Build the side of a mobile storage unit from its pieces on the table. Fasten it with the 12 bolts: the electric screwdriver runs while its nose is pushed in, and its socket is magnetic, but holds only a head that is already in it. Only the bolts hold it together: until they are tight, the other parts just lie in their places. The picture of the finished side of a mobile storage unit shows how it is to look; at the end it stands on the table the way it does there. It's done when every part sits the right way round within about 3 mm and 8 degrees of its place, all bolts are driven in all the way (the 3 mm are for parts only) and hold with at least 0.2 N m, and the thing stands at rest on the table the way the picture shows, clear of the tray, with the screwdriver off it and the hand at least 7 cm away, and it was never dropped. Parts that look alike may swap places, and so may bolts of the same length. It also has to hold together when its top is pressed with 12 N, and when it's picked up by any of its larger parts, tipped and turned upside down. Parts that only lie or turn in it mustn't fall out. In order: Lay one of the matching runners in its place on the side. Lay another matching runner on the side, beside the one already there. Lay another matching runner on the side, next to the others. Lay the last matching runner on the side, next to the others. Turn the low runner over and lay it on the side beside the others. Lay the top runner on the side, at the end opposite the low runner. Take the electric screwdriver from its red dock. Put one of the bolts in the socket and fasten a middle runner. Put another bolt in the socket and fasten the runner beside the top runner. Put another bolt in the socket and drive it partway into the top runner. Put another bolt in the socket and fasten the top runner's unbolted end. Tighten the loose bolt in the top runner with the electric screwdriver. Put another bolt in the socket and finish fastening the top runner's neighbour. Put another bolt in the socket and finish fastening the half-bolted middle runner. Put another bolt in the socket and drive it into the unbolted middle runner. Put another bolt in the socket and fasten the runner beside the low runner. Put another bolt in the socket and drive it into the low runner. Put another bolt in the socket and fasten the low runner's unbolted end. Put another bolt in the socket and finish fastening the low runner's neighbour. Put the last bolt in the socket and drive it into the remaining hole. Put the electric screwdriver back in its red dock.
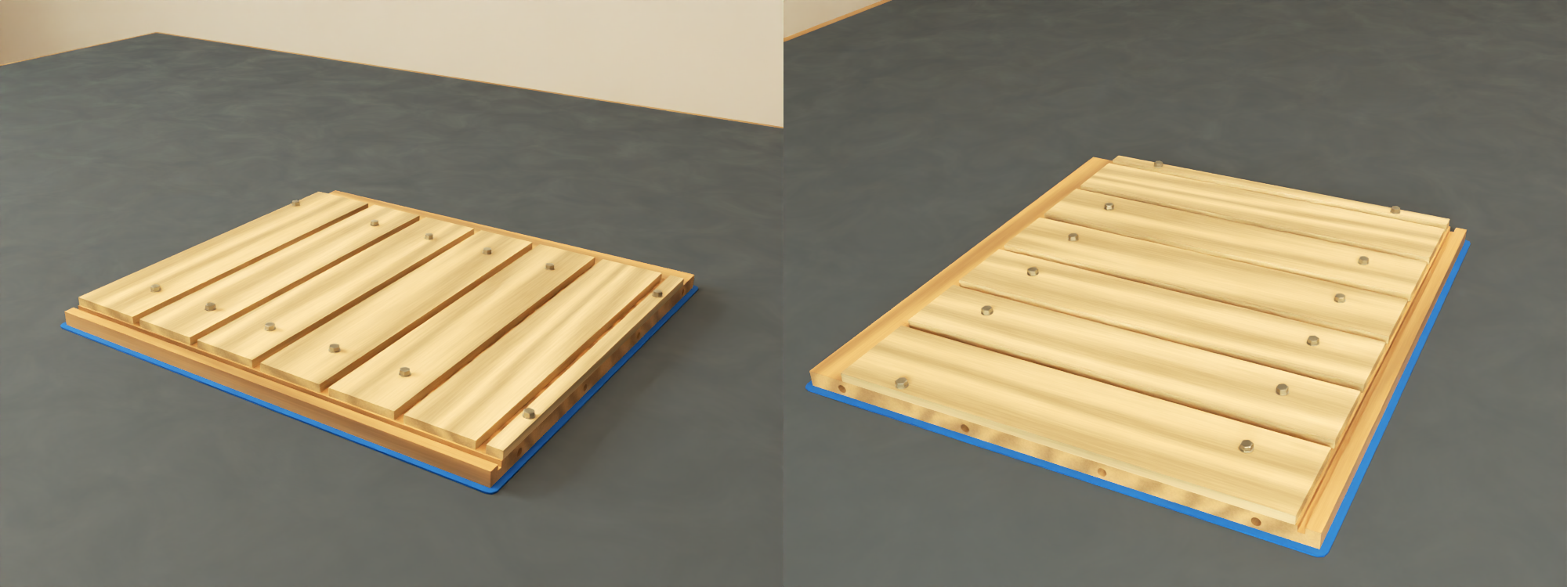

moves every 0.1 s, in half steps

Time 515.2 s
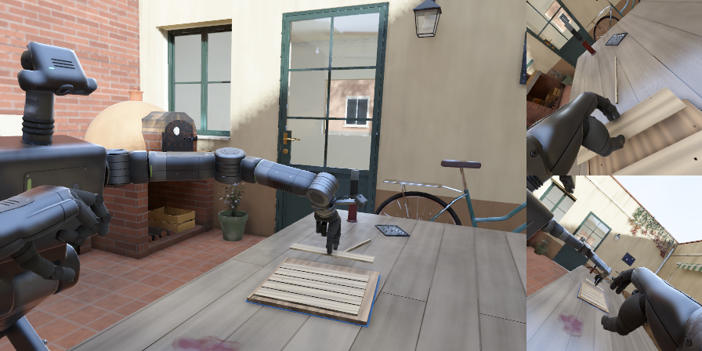C508 R444543372532570563533429562051t515514624i524580625m506579625r490540566l478539559e360556353 L556594537500600501464501407033t514477624i523430625m506427625r490457556l478458551e477536550

B500477500
B500486500
B500494500
hold
hold
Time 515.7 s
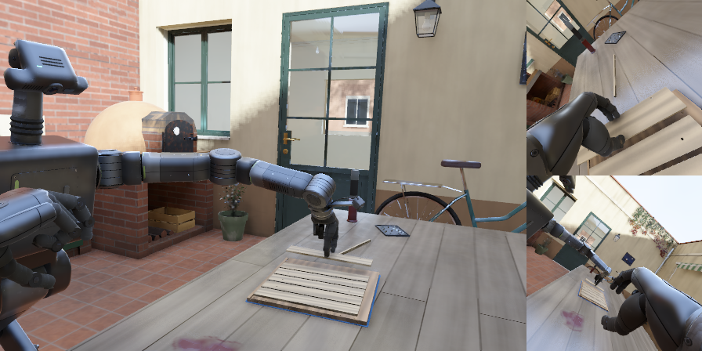C508 R441542366532571563533429563051t515514624i524580625m506579625r490540566l478539559e356556347 L553594531500600501464501407033t514477624i523430625m506427625r490457556l478458551e474536544

hold
hold
hold
hold
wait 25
L498500501
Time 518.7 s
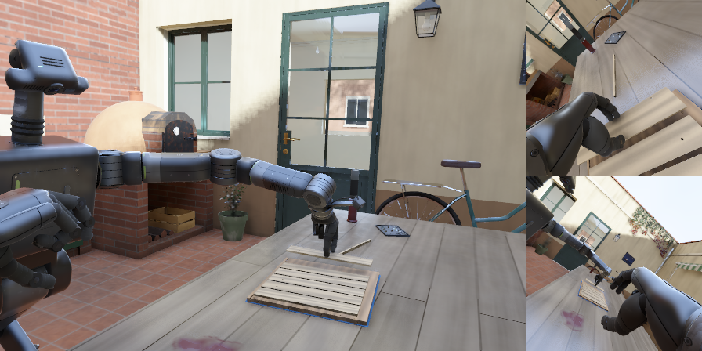C508 R441542366532571563533429563051t515514624i524580625m506579625r490540566l478539559e356556347 L553594531500600501464501407033t514477624i523430625m506427625r490457556l478458551e474536544

L498510501
L496522500500498500500
L496526500500496500500
L496524502
L496514502
